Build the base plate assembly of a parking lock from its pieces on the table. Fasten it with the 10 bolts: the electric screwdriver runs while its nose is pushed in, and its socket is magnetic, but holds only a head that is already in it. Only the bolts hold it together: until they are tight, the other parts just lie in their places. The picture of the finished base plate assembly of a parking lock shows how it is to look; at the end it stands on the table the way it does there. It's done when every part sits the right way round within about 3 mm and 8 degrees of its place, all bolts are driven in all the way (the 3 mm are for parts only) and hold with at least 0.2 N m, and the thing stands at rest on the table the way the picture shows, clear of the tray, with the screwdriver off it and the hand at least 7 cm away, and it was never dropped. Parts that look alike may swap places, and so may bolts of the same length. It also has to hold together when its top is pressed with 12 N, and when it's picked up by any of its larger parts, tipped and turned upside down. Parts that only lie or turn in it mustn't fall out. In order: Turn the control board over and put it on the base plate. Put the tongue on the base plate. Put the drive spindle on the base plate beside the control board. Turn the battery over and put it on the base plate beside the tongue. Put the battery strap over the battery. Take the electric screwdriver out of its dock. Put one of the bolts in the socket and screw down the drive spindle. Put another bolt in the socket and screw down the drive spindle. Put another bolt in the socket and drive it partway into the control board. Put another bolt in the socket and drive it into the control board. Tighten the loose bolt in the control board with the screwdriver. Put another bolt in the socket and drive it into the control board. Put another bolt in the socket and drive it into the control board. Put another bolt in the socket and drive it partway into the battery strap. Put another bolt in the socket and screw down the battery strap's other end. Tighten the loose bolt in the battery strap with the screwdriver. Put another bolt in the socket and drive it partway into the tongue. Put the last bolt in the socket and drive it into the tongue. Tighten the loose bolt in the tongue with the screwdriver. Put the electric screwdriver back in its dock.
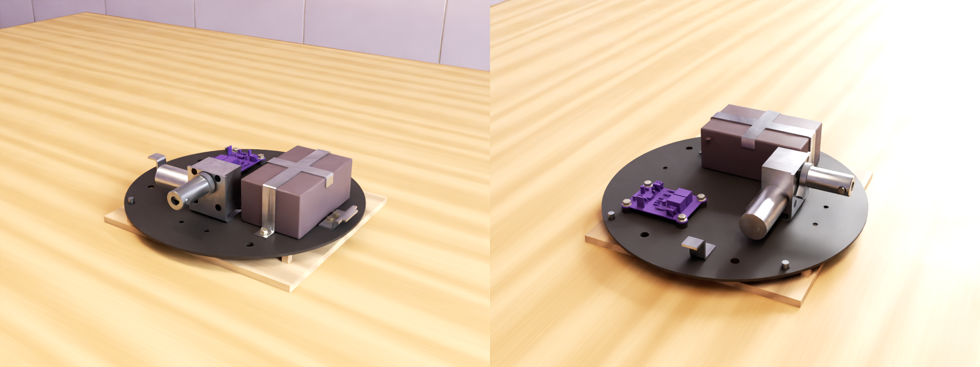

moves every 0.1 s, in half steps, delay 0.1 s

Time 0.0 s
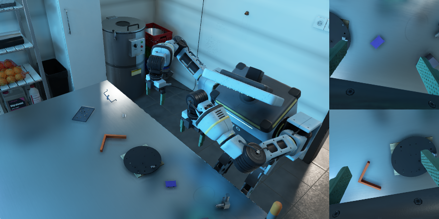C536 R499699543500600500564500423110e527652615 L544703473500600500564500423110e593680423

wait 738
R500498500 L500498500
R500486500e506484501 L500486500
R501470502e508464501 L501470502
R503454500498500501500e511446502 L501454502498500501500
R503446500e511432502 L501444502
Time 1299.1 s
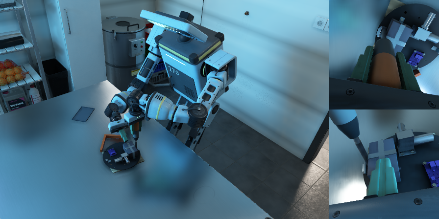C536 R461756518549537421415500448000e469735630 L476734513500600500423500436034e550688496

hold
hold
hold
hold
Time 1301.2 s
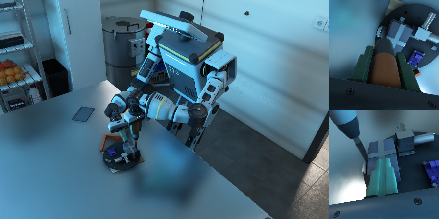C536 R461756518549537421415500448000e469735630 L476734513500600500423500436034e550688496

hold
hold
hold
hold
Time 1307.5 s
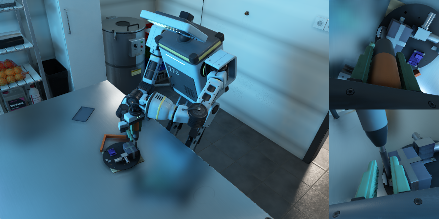C536 R473754518542525413410500457020e481743637 L476734513500600500423500436034e550688496

hold
hold
hold
hold
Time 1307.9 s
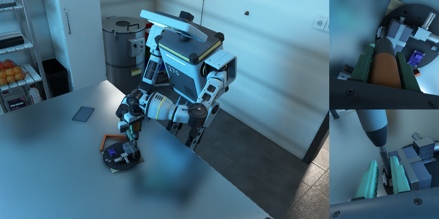C536 R473754518542525413410500457020e481743637 L476734513500600500423500436034e550688496

hold
hold
hold
hold
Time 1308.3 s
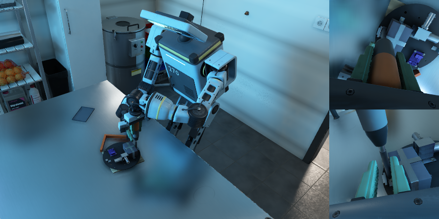C536 R473754518542525413410500457020e481743637 L476734513500600500423500436034e550688496

hold
hold
hold
hold
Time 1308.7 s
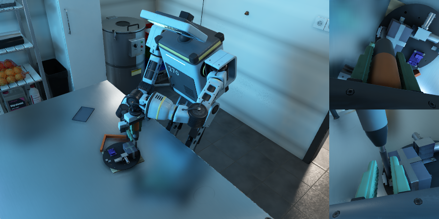C536 R473754518542525413410500457020e481743637 L476734513500600500423500436034e550688496

hold
hold
hold
hold
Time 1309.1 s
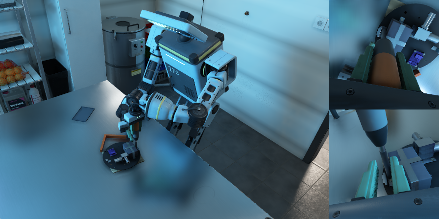C536 R473754518542525413410500457020e481743637 L476734513500600500423500436034e550688496

hold
hold
hold
hold
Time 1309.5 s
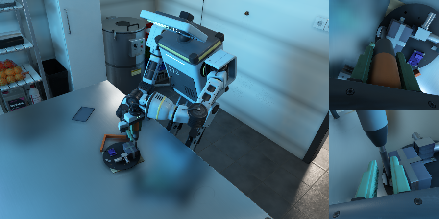C536 R473754518542525413410500457020e481743637 L476734513500600500423500436034e550688496

hold
hold
hold
hold
hold
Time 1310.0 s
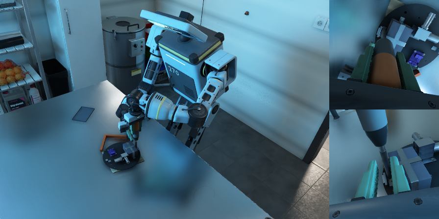C536 R473754518542525413410500457020e481743637 L476734513500600500423500436034e550688496

hold
hold
hold
hold
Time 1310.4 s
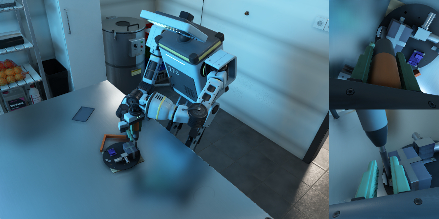C536 R473754518542525413410500457020e481743637 L476734513500600500423500436034e550688496

hold
hold
hold
hold
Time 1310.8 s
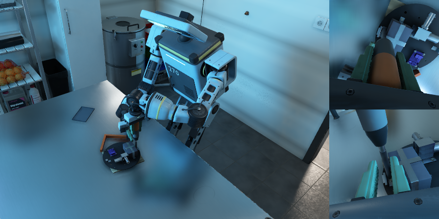C536 R473754518542525413410500457020e481743637 L476734513500600500423500436034e550688496

hold
hold
hold
hold
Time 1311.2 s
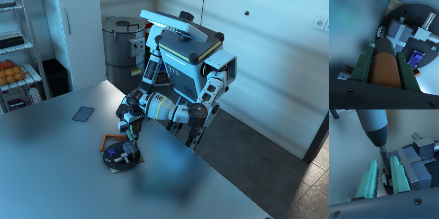C536 R473754518542525413410500457020e481743637 L476734513500600500423500436034e550688496

hold
hold
hold
hold
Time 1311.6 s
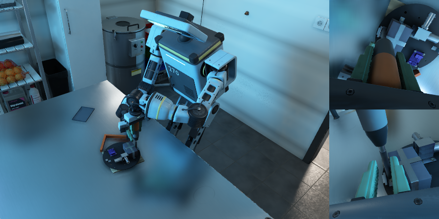C536 R473754518542525413410500457020e481743637 L476734513500600500423500436034e550688496

hold
R500502497500500500503
R502502493 L500504500
R506502488 L501504502500500500500
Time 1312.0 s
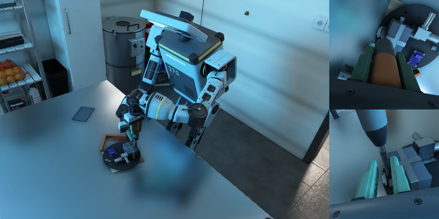C536 R473754518542525413410500457020e481743637 L476734513500600500423500436034e550688496

R508504484500500500495 L501502502498500501500
R508504481 L503502500
R510504480 L503502500498500501500
R508504481
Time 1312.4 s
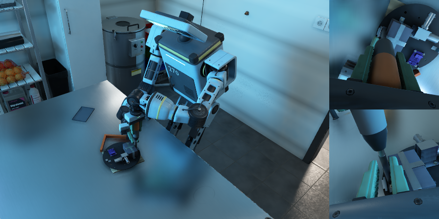C536 R475755514542524413410500457018e482742634 L476734513499600499423499436034e551688496

R506504485
R503502490
R502502496
hold
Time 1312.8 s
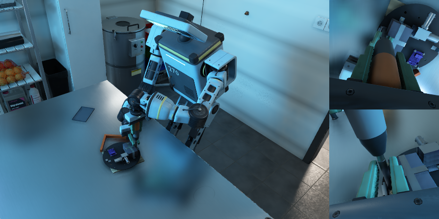C536 R476755511542524413410500457018e482741631 L476734513499600499423498436034e551688495

hold
hold
hold
hold
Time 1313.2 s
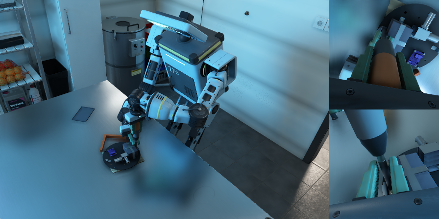C536 R476755511542525413410500457018e483741631 L476734513499600499423498436034e551688495

hold
hold
hold
hold
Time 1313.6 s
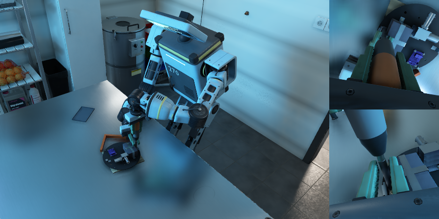C536 R476756511542525413410500457018e483741631 L476734513499600499423498436034e551688495

hold
hold
L500500500500492500500
L500500500500474500500
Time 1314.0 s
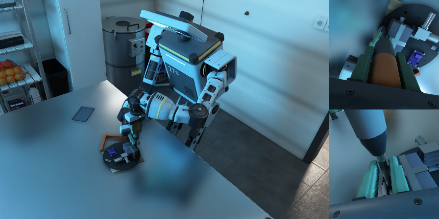C536 R476756511542525413410500457018e483741631 L476734513499600499423498436034e551688495

L500500500500450500500
L498502501503426500500
L500502500503410500500
L501500502503404500500
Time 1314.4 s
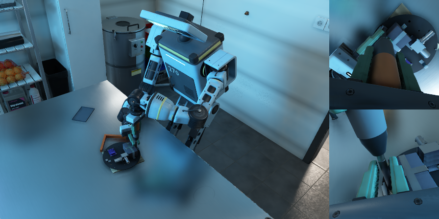C536 R476756511542525413410500457018e483741631 L476734513499600499458499409034e551690496

L500500500503402500500e501510502
L500502500503402500500
L500502500503402500500
L500502500503402500500
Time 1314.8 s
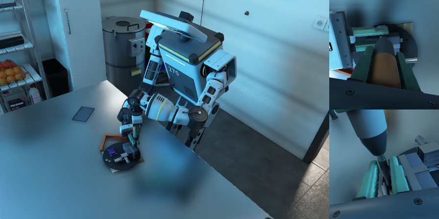C536 R476756511542525413410500457018e483741631 L476734513499600500530501405034e551693497

L500502500503402500500
L500502500503402500500e504500499
L500502500503402500500e506490495
L500502500503402500500
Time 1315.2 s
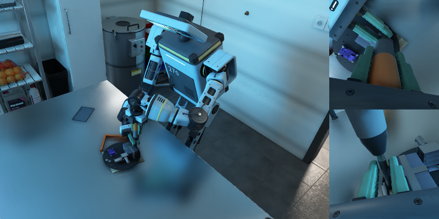C536 R476755511542525413410500457018e482741631 L476734513498600501586502450034e551695498

L498502501503402500500
L500502500503402500500e502516503
L500502500504404502500e505498496
L500502500504404502500e506494495
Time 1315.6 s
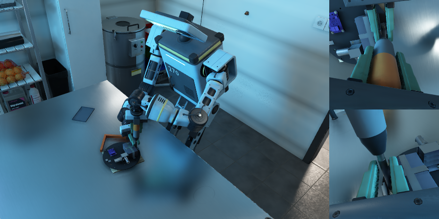C536 R476756511542525413410500457018e483741631 L476734513497600501598502520034e551697498

L498500501503410500500
L498502501501428502500
L498502501501452502500
L498500501501476502500
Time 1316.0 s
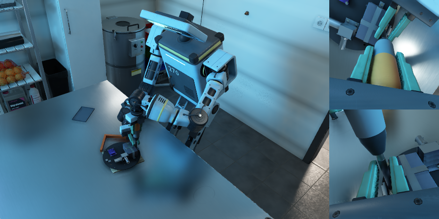C536 R476756511542525413410500457018e483741631 L476734513497600501572502569034e552697498

hold
hold
hold
hold
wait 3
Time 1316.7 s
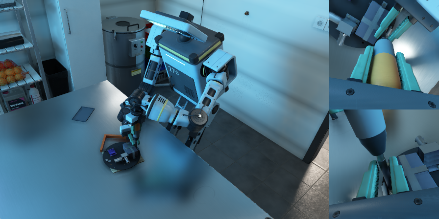C536 R476756511542525413410500457018e483741631 L476734513497600500565502576034e551697499

hold
hold
R500500500498500501482
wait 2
R500500500502500499500 L500502500
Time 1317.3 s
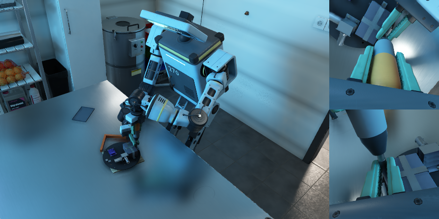C536 R476755511542524412410498457010e483741631 L476734513497600501565501576034e551697499

hold
hold
hold
hold
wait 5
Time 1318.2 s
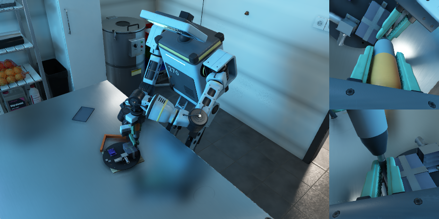C536 R476755511541525412410498457010e483741631 L476734513497600501565501576034e551697499

hold
L500502500500504503500
L500502500500516503500
L500502500500534503500
L501502502500554503500e507488492
L501502502498568501500
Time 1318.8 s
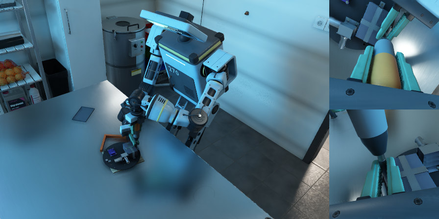C536 R476755511541525412410498457010e483741631 L476734513497600501574502567034e551697498

L501502502498572501500
L501502502498574501500
L501502502498574501500
L501502502500574500500
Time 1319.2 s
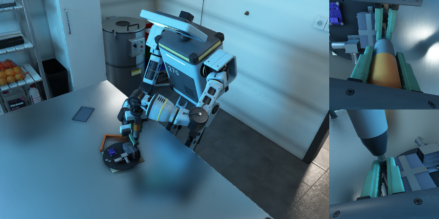C536 R476755511541525412410498457010e483741631 L476734513497600501596502529034e552694497

L502502499500574500500
L502502499500574500500e504486492
L500502500500574500500
L500502500500574500500
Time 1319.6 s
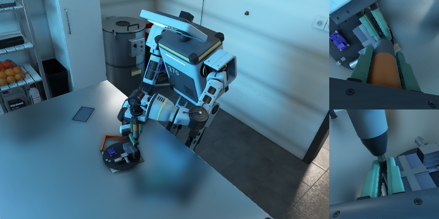C536 R476755511541525412410498457010e483741631 L476734513498600501596502474034e552692496

L500502500500574500500
L500502500500574500500
L500502500500574500500
L500502500499574498500e500488497
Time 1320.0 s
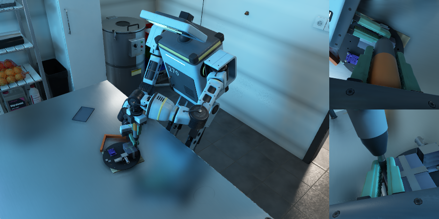C536 R476755511541525412410499457010e483741631 L476734513499600501563502422034e551690496

L500502500499574498500
L500502500499574498500
L500502500499572498500
L500502500499574498500
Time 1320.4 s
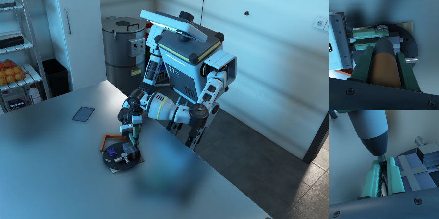C536 R476755511541524412410499457010e483741631 L476734513499600500520501402034e551688495

L500502500497574500500e500488497
L500502500497574500500
L500500500499574498500
L500502500499570498500
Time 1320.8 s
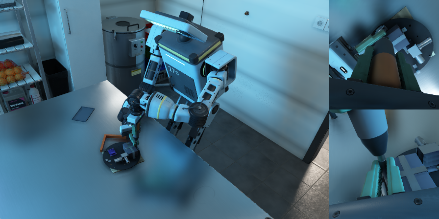C536 R476755511541524412410498457010e483741631 L476734513499600499458499409034e551686495

L501502502500556500500
L503502500500538500500
L500502500500520500500
L500502500
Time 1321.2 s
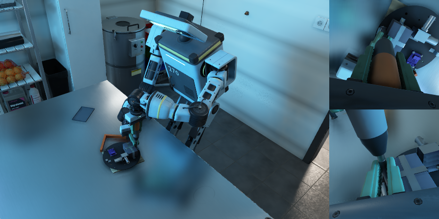C536 R476755511541524412410499457011e483741631 L476734513499600499427498432034e551685494

hold
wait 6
L500502500500500500500
hold
R502500499502500499515
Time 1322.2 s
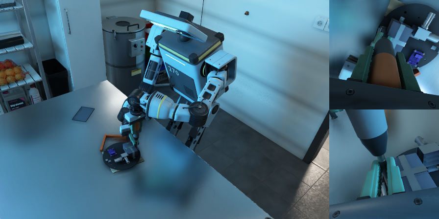C536 R476755511542525412410499457011e483741631 L476734513499600499423498436034e551685494

R502500499502500499508
hold
hold
hold
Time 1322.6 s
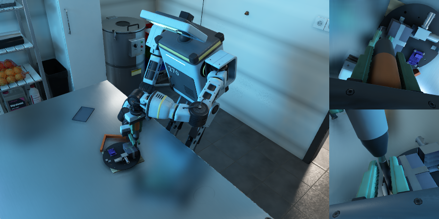C536 R477755511542525413410500457019e483741631 L476734513499600499423498436034e551685494

hold
hold
hold
hold
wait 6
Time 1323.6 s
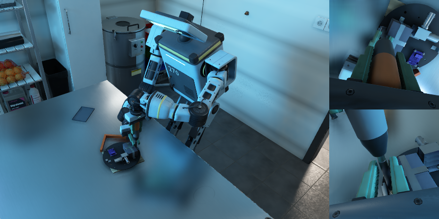C536 R477755511542525413410500457019e483741631 L476734513499600499423498436034e551685494

hold
hold
hold
hold
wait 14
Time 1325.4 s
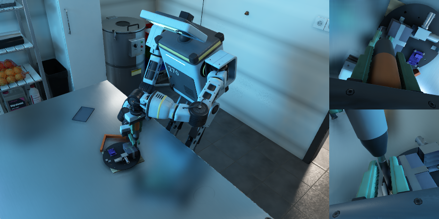C536 R477755511542525413410500457019e483741631 L476734513499600499423498436034e551685495

hold
hold
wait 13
L500500500
L502498499
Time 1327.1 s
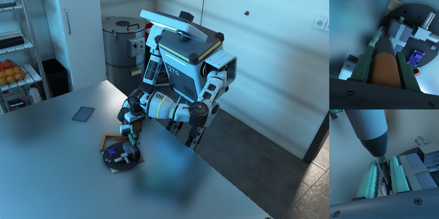C536 R477755511542525413410500457019e483741631 L476734513499600499423498436034e551685494

L502496499
L502494499
R500500500
hold
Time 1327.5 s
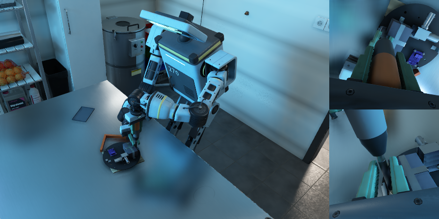C536 R476756511542525413410500457019e483741631 L476734513498600499423498436034e552685494

hold
hold
hold
hold
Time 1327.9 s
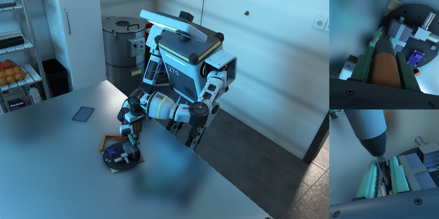C536 R476756511542525413410500457019e483741631 L476734513498600499423498436034e552685494

hold
hold
hold
hold
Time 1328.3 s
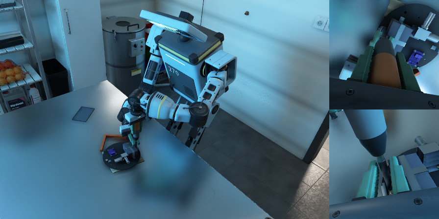C536 R476756511542525413410500457019e483741631 L476734513498600499423498436034e552685494

hold
hold
R500500500500500500482
hold
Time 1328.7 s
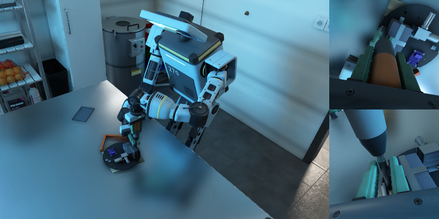C536 R476756511542525413410500457019e483741631 L476734513498600499423498436034e552685494

hold
R498500501
hold
hold
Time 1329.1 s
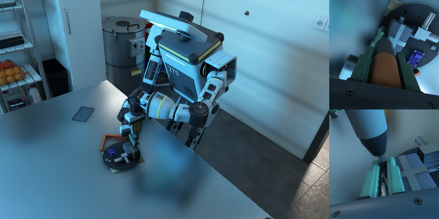C536 R476756511542525413410499457011e483741631 L476734513499600499423499436034e551685494

hold
hold
hold
hold
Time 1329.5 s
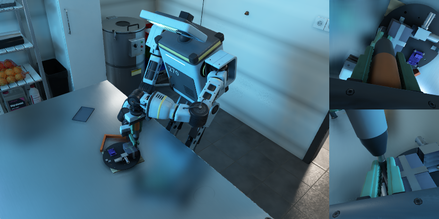C536 R476756511542525413410499457011e483741631 L476734513499600499423498436034e551685494

hold
L501494502497506500500
L501494502497522500500
L501494502497542500500
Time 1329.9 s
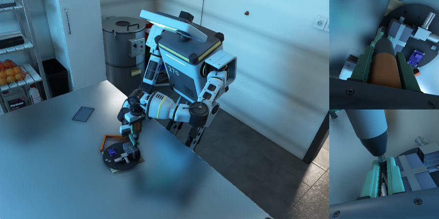C536 R476756511542525413410499457011e483741631 L476734513499600499422498438034e551685494

L500494500497564500500e502484496
L500494500497578500500
L501494502497582500500
L501494502496584501500
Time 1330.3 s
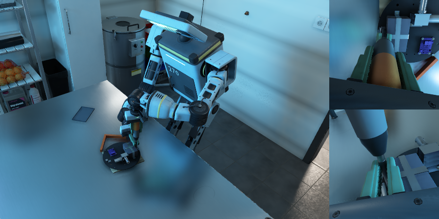C536 R476756511542525412410499457011e483741631 L476734513498600499403498476034e551683494

L502494499496584501500
L502494499497584500500
L500494500496584501500e504486495
L501494502496584501500
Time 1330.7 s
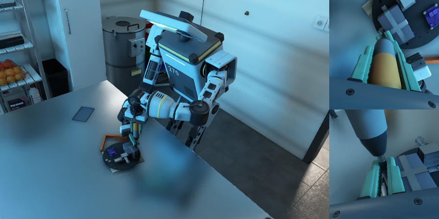C536 R477756511542525413410499457011e483741631 L476734513497600499407498537034e552682494

L501494502496584501500
L501496502497584502500
L501496502497582502500
L501494502497576502500
